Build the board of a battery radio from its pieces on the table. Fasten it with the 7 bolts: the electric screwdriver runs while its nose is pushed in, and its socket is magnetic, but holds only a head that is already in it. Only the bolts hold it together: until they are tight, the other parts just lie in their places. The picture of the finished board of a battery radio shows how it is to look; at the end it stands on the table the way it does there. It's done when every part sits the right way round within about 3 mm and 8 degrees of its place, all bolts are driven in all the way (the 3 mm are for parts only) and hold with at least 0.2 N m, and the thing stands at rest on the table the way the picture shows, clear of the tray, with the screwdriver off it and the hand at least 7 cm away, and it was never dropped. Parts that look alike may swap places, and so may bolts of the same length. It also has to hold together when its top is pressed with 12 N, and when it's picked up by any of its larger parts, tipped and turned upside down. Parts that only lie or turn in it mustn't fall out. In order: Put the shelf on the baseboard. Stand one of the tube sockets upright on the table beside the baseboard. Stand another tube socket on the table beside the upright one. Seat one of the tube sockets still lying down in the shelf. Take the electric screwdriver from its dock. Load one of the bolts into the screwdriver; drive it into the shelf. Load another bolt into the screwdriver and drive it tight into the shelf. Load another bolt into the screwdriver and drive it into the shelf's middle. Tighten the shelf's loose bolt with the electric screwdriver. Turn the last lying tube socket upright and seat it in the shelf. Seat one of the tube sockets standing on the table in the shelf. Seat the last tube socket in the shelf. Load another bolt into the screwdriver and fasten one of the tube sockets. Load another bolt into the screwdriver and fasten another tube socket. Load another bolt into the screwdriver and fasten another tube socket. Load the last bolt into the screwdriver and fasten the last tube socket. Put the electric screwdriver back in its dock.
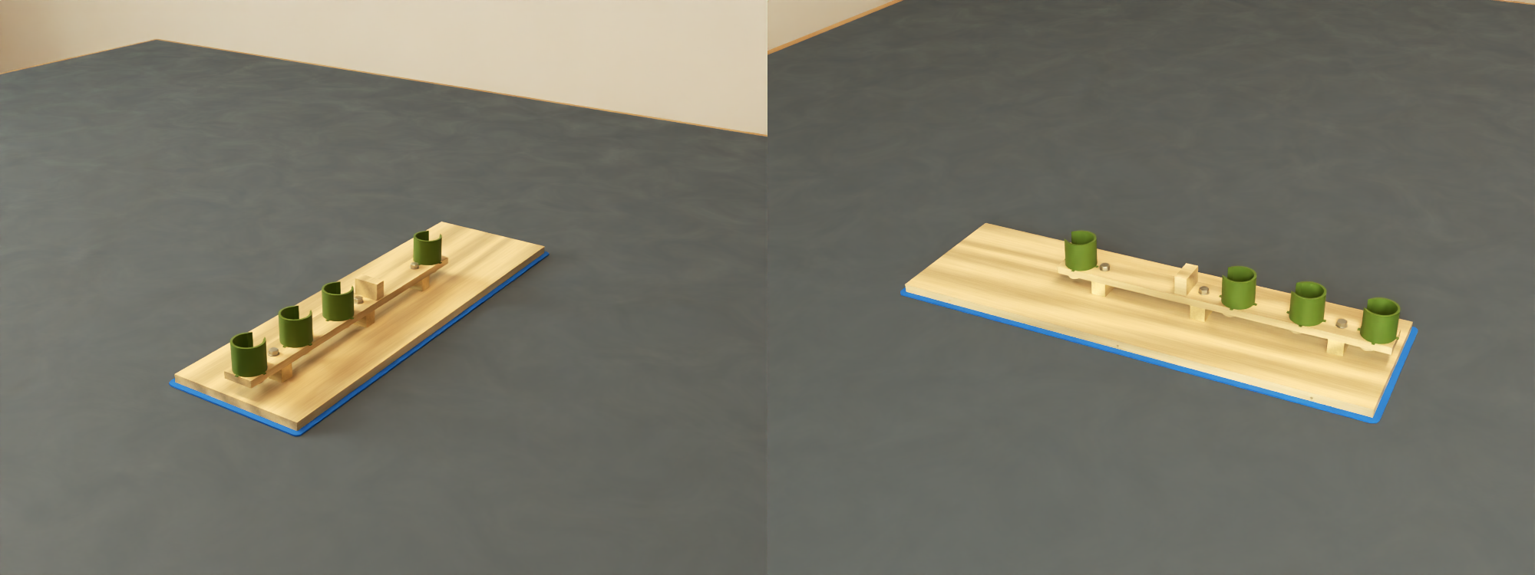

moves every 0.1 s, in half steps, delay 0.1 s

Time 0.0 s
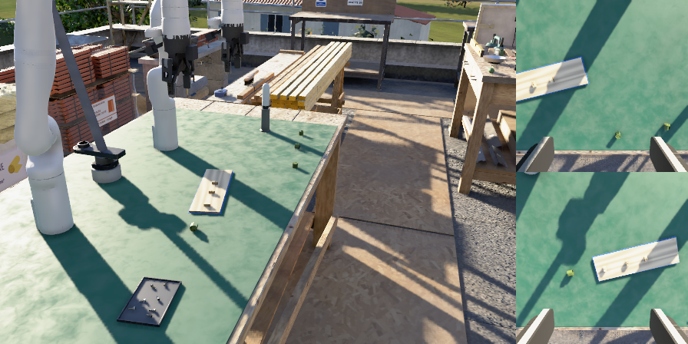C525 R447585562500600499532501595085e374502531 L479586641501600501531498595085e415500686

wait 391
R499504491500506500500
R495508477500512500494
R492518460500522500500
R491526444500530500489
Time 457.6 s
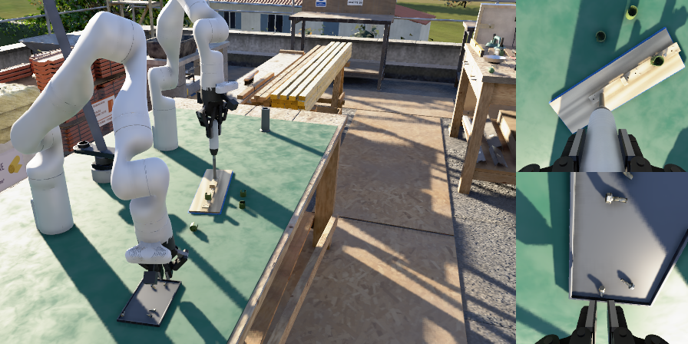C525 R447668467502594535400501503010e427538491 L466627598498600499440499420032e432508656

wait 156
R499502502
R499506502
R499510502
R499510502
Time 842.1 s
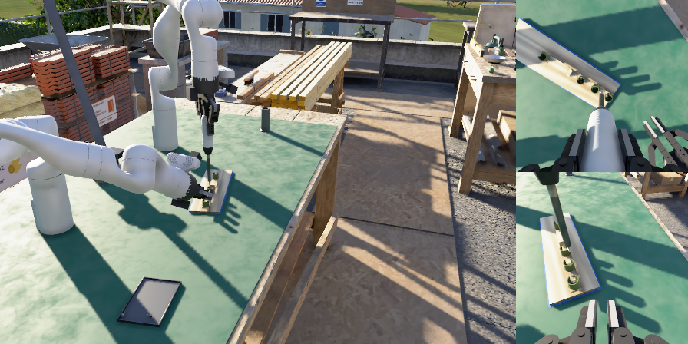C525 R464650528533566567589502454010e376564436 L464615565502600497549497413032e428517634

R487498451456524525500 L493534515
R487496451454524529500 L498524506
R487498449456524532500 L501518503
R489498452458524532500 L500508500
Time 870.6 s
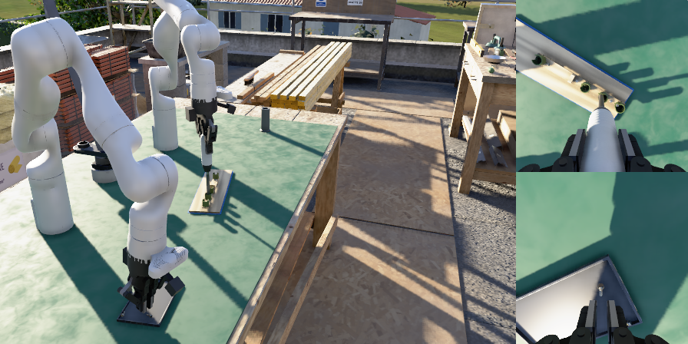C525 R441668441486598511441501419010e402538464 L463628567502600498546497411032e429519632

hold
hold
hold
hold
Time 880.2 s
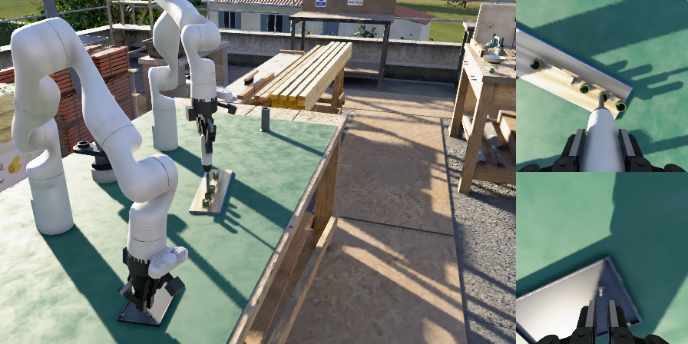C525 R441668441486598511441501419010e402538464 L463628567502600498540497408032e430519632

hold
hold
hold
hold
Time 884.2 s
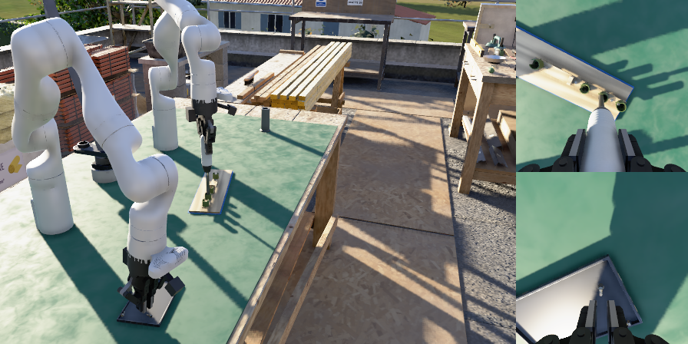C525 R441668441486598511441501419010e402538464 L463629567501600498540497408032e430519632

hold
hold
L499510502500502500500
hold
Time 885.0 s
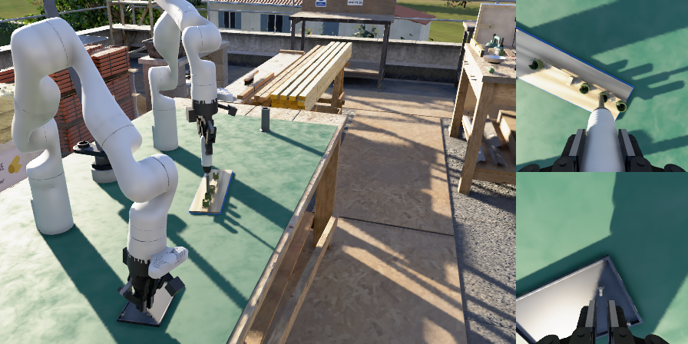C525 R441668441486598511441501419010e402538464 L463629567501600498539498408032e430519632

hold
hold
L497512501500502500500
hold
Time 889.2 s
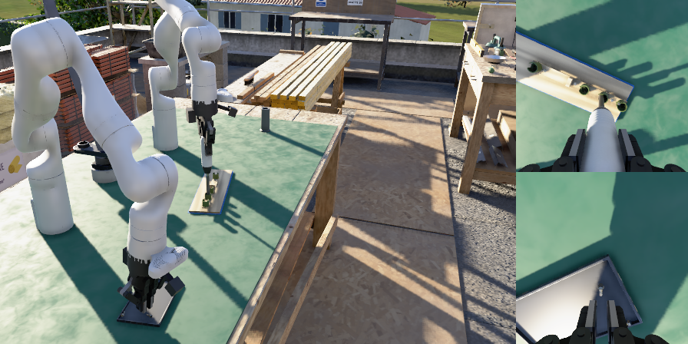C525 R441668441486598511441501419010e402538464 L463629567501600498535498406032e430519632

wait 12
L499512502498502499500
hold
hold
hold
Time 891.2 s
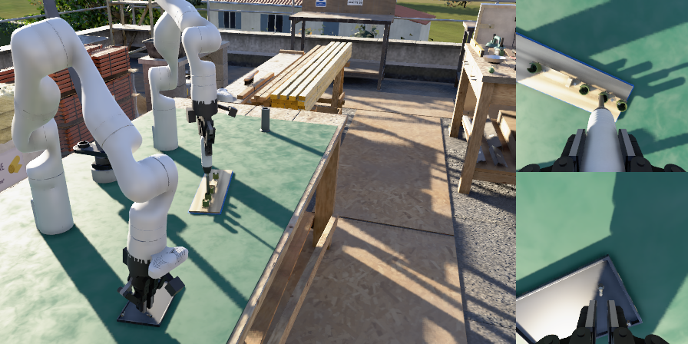C525 R441668441486598511441501419010e402538464 L463629567501600498535497406032e430519632

L500500500
L499502502500496500500
L498504499500492500500
L498506499500492500500
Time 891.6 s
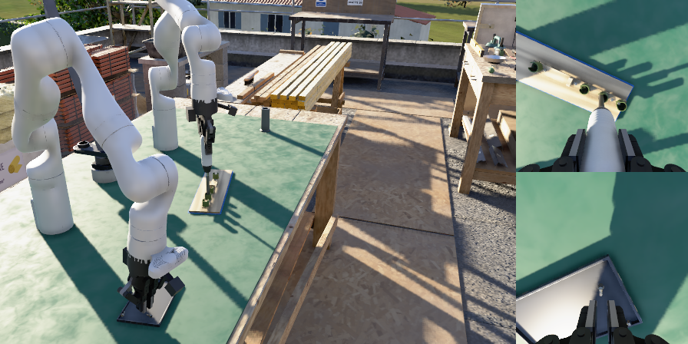C525 R441668441486598511441501419010e402538464 L463629567501600498537497407032e430519632

hold
hold
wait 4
L499504502
L499504504
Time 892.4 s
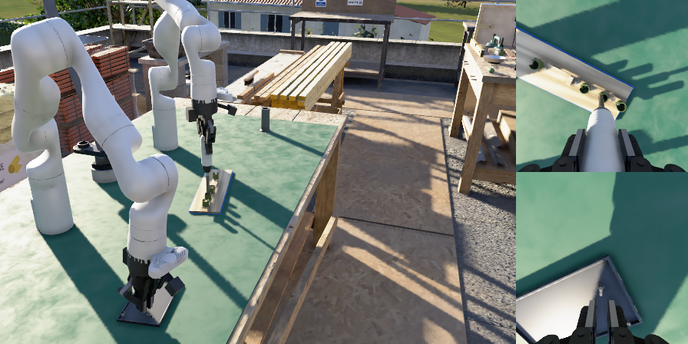C525 R441668441486598511441501419010e402538464 L463629567501600498539498408032e430519632

L498502506
hold
L499500504
L499496502
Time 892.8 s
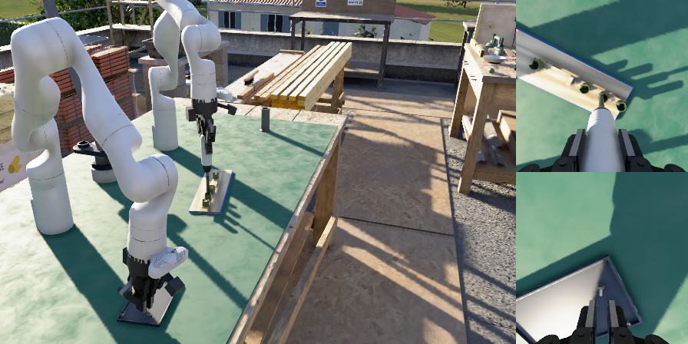C525 R441668441486598511441501419010e402538464 L463629568502600497539496408032e430518633

L499494502
L497492501
hold
hold
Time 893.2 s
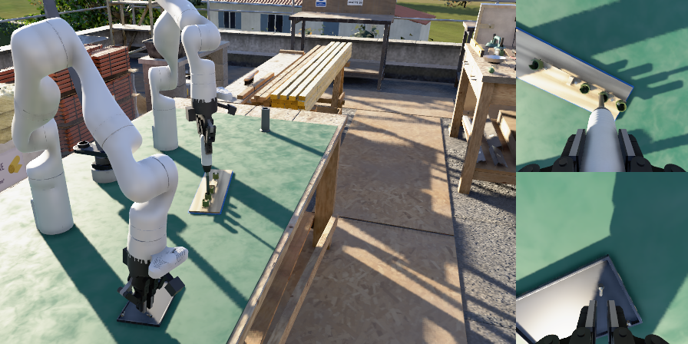C525 R441668441486598511441501419010e402538464 L463628568502600497539496408032e429518633

hold
L500496500
hold
hold
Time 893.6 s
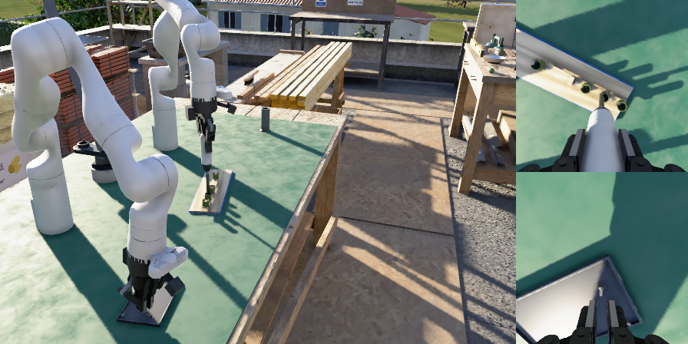C525 R441668441486598511441501419010e402538464 L463628568502600498539497408032e429518633

hold
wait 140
R504504499
R507508498
R505510497
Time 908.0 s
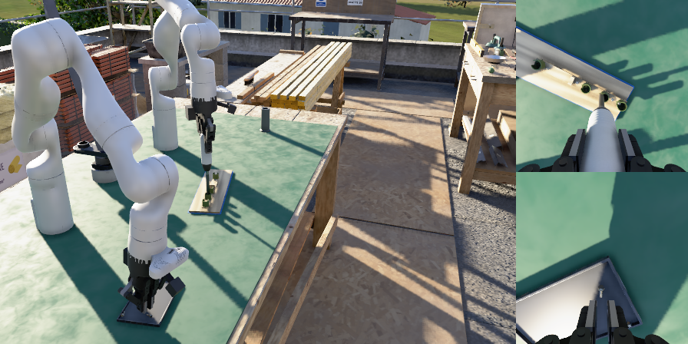C525 R442669440486598511441501419010e403539464 L463628568502600498539497408032e429518633

R499512497
R498512499
R499512502
R502510501
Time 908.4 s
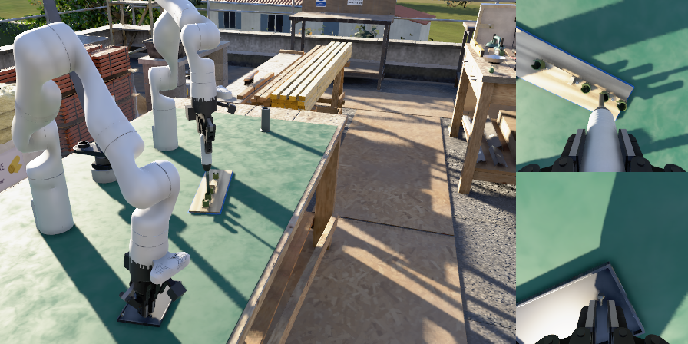C525 R442671440486598511441501419010e404540463 L463628568502600498539497408032e429518633

R502510501
hold
R500500500
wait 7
R500500500500500500495
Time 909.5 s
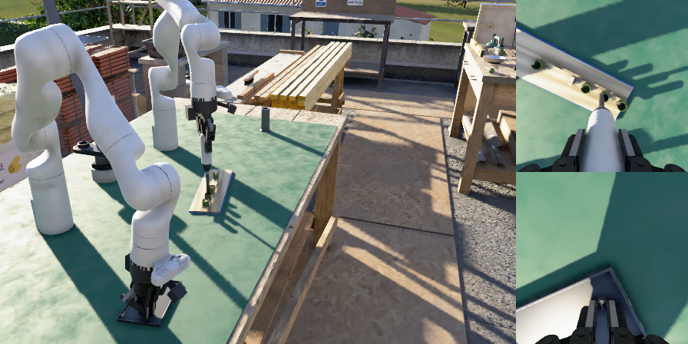C525 R442672440486598511441501419010e404541463 L463628568502600498539497408032e429518633

R500500500500500500495
R500500500500500500491
hold
hold
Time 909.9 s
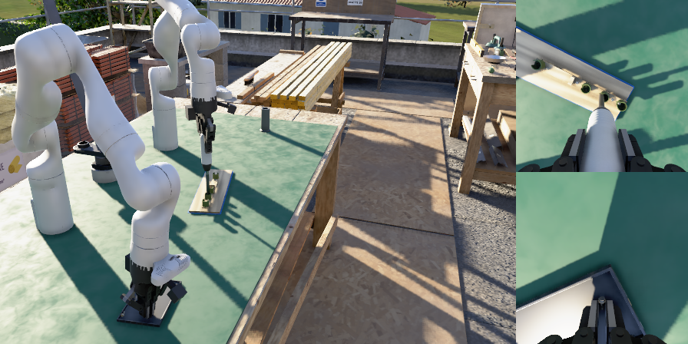C525 R442672440486598511441501419006e404541463 L463628568502600498539497408032e429518633

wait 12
R500500500500500500514
R500500500500500500504
hold
R500496500
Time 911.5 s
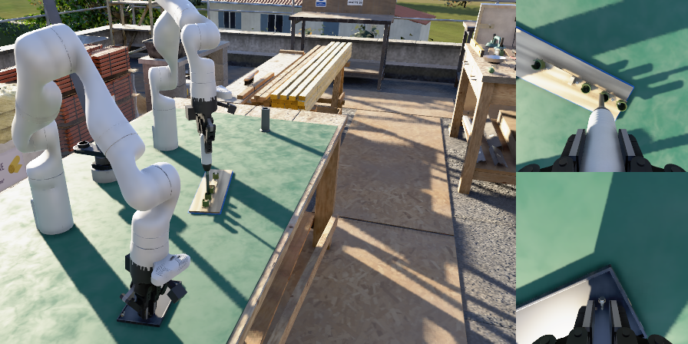C525 R442672440486598511441501419011e404541463 L463628568502600498539497408032e429518633

R500492500
R501488498
R500488500
R500488500
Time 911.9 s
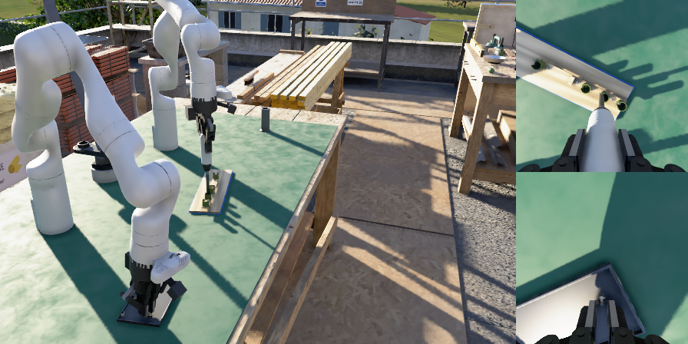C525 R442670440486598511441501419010e404540464 L463628568502600498539497408032e429518633

R499490502
hold
hold
R500500500
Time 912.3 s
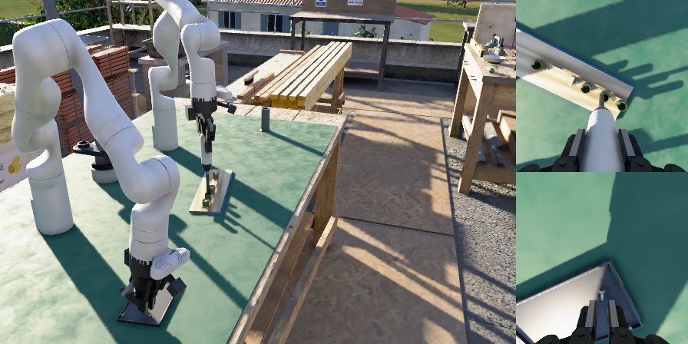C525 R442668440486598511441501419010e403539464 L463628568502600498539497408032e429518633

L500498500
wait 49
R499502502504500506500
R499504502508498513500
R499508502508496513500
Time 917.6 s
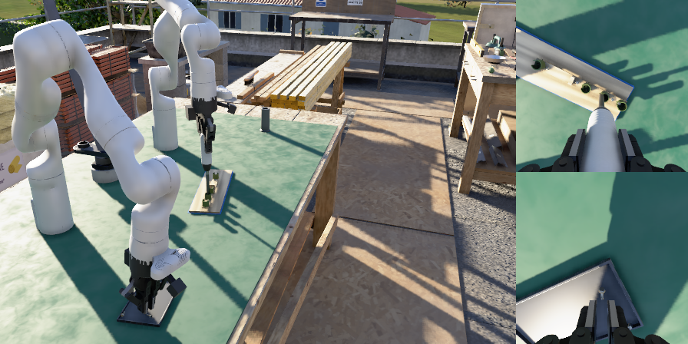C525 R442669440483598513441501419010e406542463 L463628568502600498539497408032e430518633

R500510500
R500512500
R502512501
R500510500
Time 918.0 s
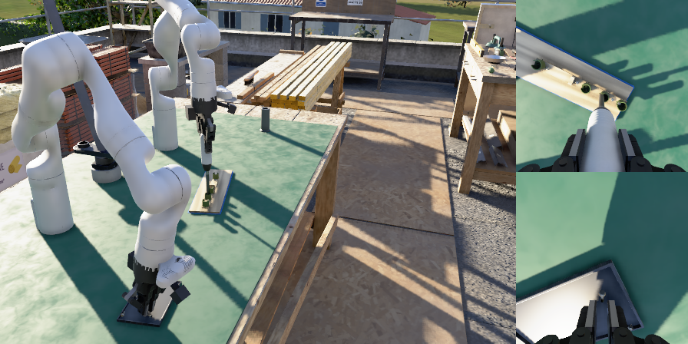C525 R442671441479596516442500418010e408545462 L463628568502600498539497408032e430518633

R501510498
R500508500
R500500500
hold
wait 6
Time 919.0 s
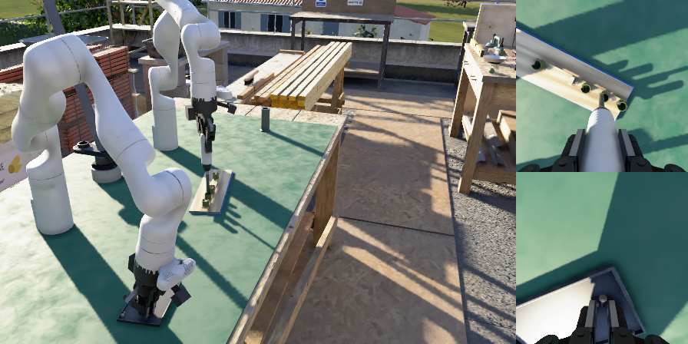C525 R442672441479596515442500418010e408545462 L463628568502600498539497408032e430518633

R500502500500500500490
hold
hold
hold
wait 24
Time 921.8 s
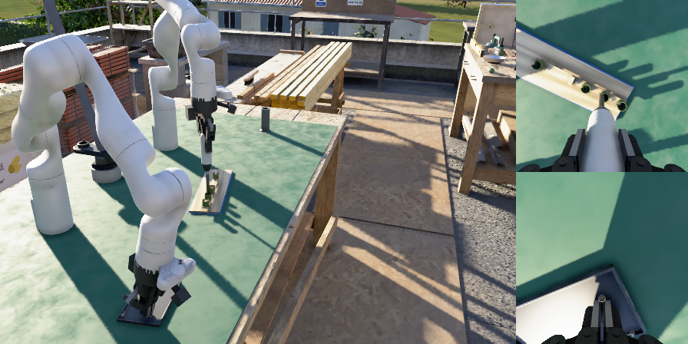C525 R442672441479597515442500418002e408545462 L463628568502600498539497408032e430518633

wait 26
R500496500 L500494500
R500490500 L500490500
R503480505500498500500 L500478500
R505470516500492500500 L502468501
R511468535500484500500 L511456499500498500500
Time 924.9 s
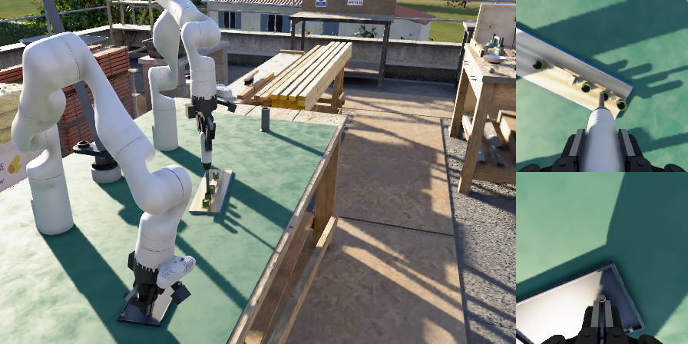C525 R442669441479597515443500418002e407543464 L463625568501600498539497408032e429517634

R520470555500474500500 L522446497500496500500
R528476575499466502500 L533432496500494500500
R533482591499460502500 L540422492500494500500
R537486599500456500500 L551426487500492500500
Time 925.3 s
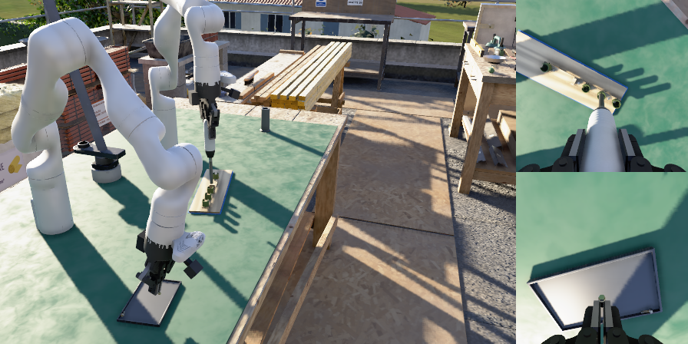C525 R446663454476596511461500408002e411537473 L468612567502600498542497409032e431517635

R534488600500454500500 L558442484501492503500
R534488600500454500500 L562464485501492503500
R536484601500454500500e523484550 L562482485500492500500
R538482601500454500500 L552496488500494500500
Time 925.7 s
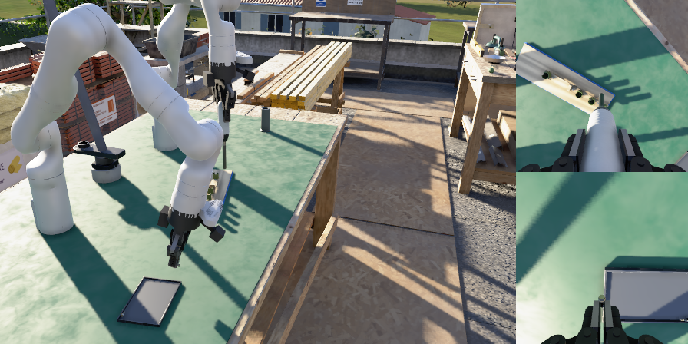C525 R454661475474596502494500400002e416532485 L480601564501600498547498412032e439523629

R538484601500454500500 L539502492500496500500
R535490602500454500500 L523502495
R533492597501456498500 L509500499
R532490593505460491500
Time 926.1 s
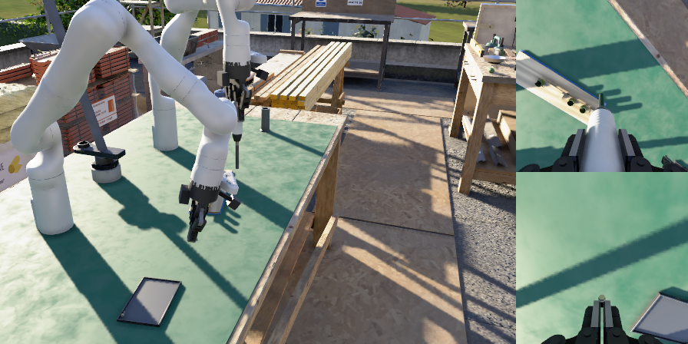C525 R462658497475597493528500404002e422531496 L487601563501600498549498413032e443527627

R528490585510464482500
R526490574516468472500e461472491
R524492561522474465500
R522490549525480462500
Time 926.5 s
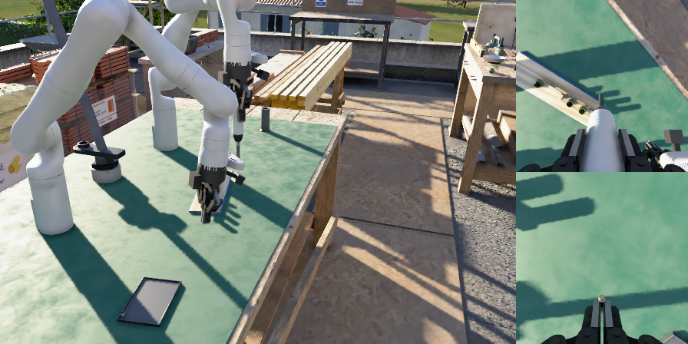C525 R468656514491599495552501415002e416526497 L487602563501600498549498413032e443527627

R520490547530482461500
R518490546532482462500
R518490548536480461500
R518492552539480460500
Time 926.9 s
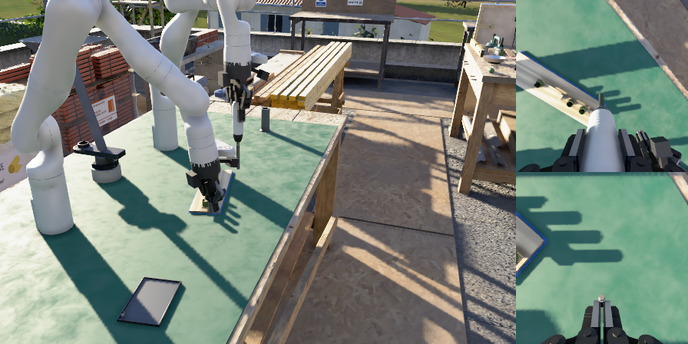C525 R472654525517597516565502424002e405524486 L487602563501600498549498413032e443527627

R518494552542480461500
R518494552544478464500
R520492549543480466500
R520490549544480468500
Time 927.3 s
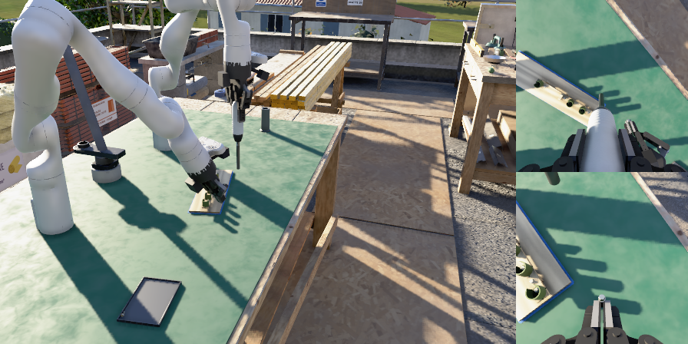C525 R475653536536581546577503436002e398542458 L487602563501600498549498413032e443527627

R520490549544482470500
R520492549540484473500
R522492547534486480500
R524490548528488484500
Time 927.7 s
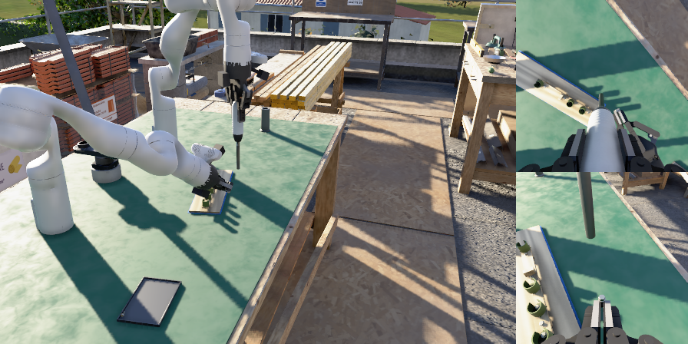C525 R479651547542556572585503448002e396579437 L487602563501600498549498413032e443527627

R522490547520492490500
R519494544510496495500
R515496530
R511500518
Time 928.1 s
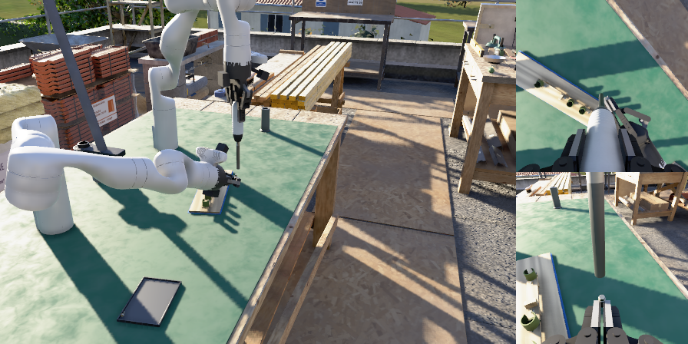C525 R484650557541544580588503453002e402592437 L487602563501600498549498413032e443527627

R508500509
hold
hold
hold
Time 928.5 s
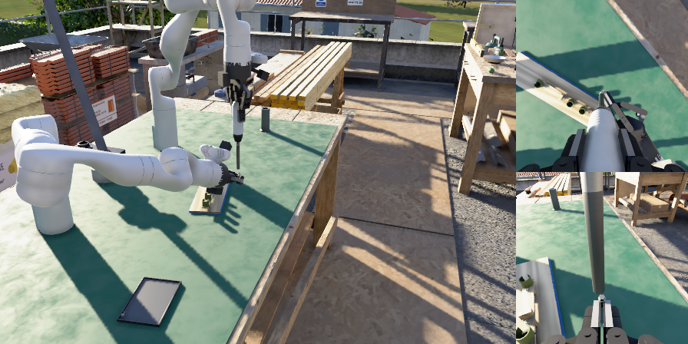C525 R485650559541544580588503453002e403591438 L487602563501600498549498413032e443527627

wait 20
L500502500
L502506501
L502510501
L503510499
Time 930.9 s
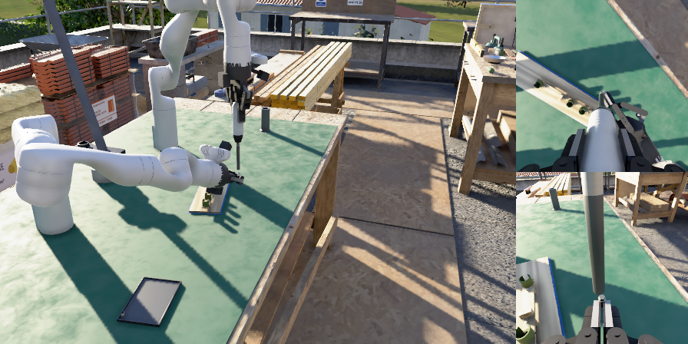C525 R485650558541544580588503453002e403591438 L488603563501600498549498413032e443527627

L503508499
L500506500
L500504500
L500502500
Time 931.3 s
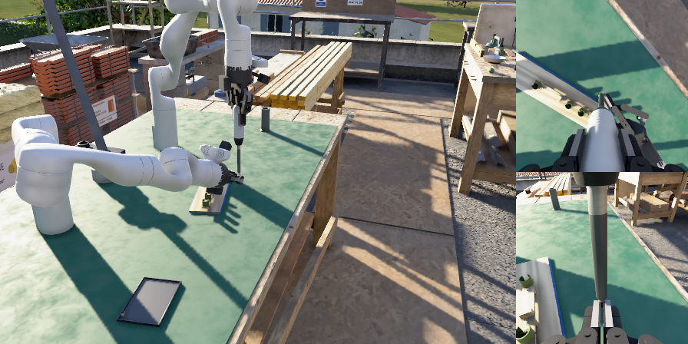C525 R485650559541545580588504453002e403591438 L488605563501600498549498413032e443527627

R500498500
hold
L500498500
hold
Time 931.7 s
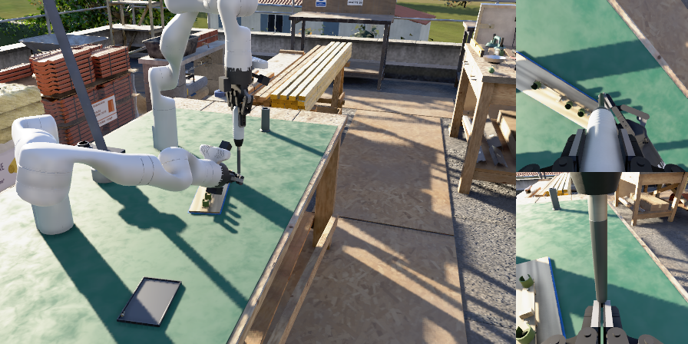C525 R485649559541545580588503453002e403591438 L488605563501600498549498413032e443527627

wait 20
L500500500500504500500
L500500500500518500500
L499500497500530500500
L499500497500536500500
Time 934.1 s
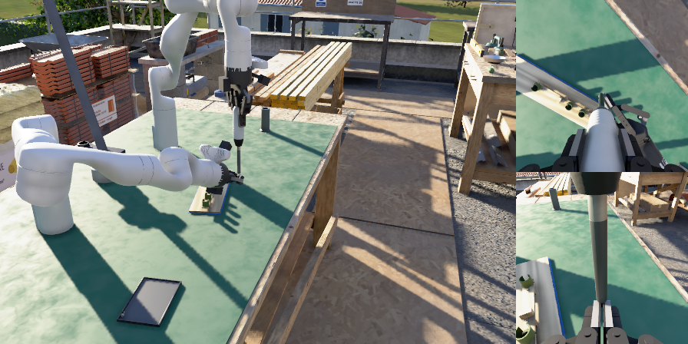C525 R485650559541545580588503453002e403591438 L488605563501600498541498409032e443527627

L499500497500536500500
L500500500500536500500
L500500500500536500500
L500500500500536500500
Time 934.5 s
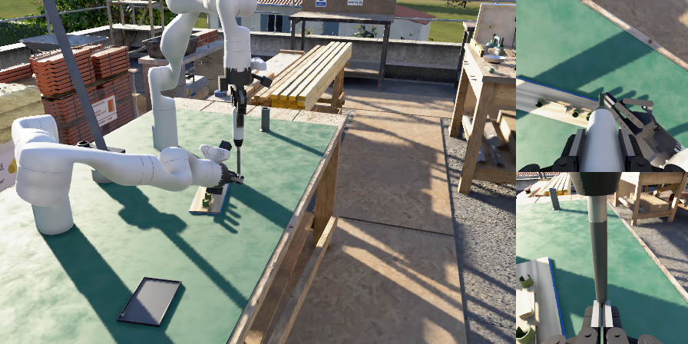C525 R485650559541545580588503453002e403591438 L488605562501600498515498401032e444527628

L500500500499534502500
L500500500499534502500
L499500497500536500500
L499500497500536500500
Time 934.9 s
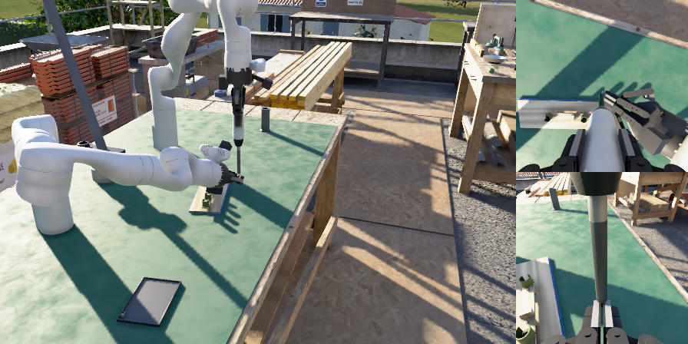C525 R485650559541545580588503453002e403590438 L488605562500600498489498401032e446527628

L501500498500536500500
L500500500497536501500
L498500499498536499500
L498500499500534500500
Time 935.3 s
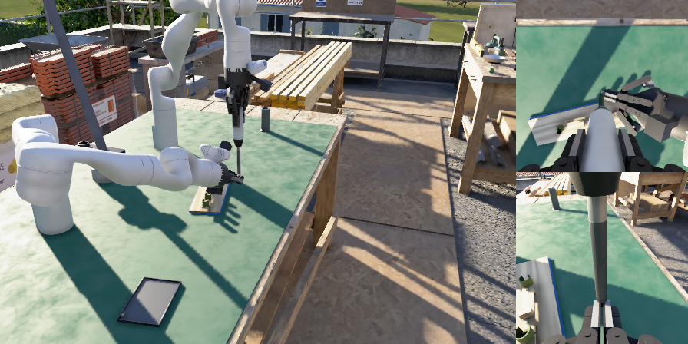C525 R485650558541545580588503453002e403591438 L488605562500600498463498407032e447527629

L498500499500534500500
L498500499499534502500
L500500500499526502500
hold
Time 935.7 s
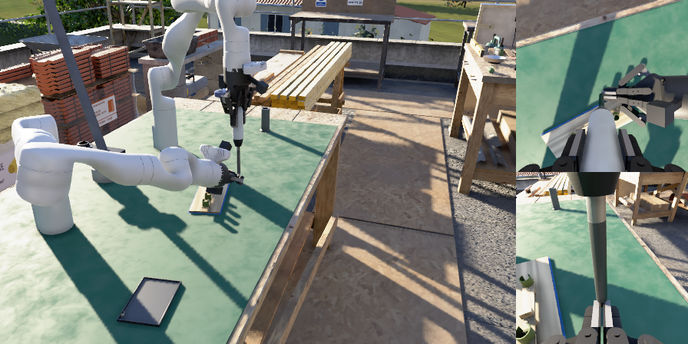C525 R485650559541545580588503453002e403590438 L488605561500600499441499419032e448527629

hold
hold
hold
hold
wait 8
